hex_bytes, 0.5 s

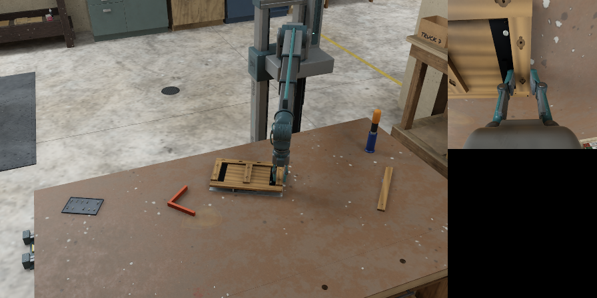R 218 1159 1472, 1 100 0, 99 -1 -15, 28. Base. Camera 1209, -1 56 83, 100 2 0

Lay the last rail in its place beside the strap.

800806802800800800928800800800
